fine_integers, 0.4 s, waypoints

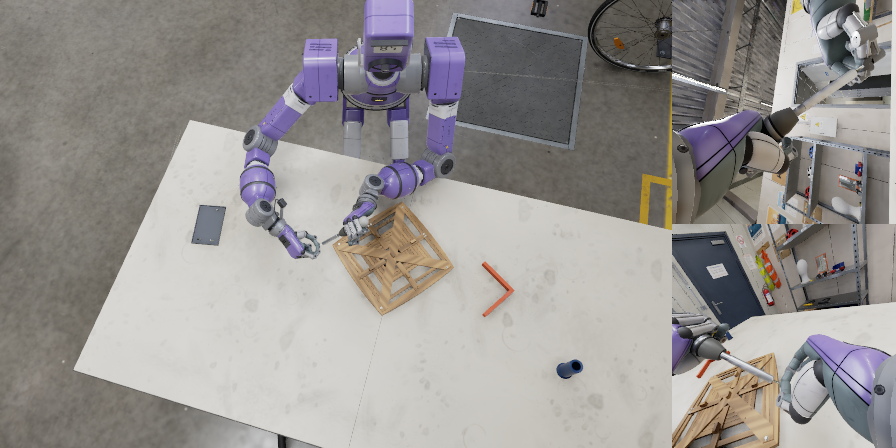R 560 -198 114, -14 81 -58, 99 17 0, 0, tips 18 42 106, 19 52 107, 6 45 65, -10 42 58. L 599 -71 214, 97 22 -12, -25 68 -69, 0, tips 35 -64 102, 20 -39 67, 5 -38 66, -10 -35 60. Base. Camera 1170 -88 1689, -40 -4 -92, -1 100 -3
56038,-19826,11422,-14791,-17579,-7703,0,1773,4206,10571,1920,5227,10668,634,4470,6484,-998,4230,5803,59928,-7072,21403,-8212,15026,-4058,0,3495,-6429,10219,1992,-3852,6659,532,-3752,6617,-952,-3513,6027,0,0,0

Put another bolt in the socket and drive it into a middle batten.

56080,-20160,11213,-14793,-17580,-7704,0,1773,3605,10665,1819,5740,10764,636,4363,6917,-995,4004,6542,61006,-5797,22030,-7410,15410,-3202,0,3402,-6432,10230,2095,-4654,5760,526,-4474,5950,-1064,-4258,5373,9,8,0
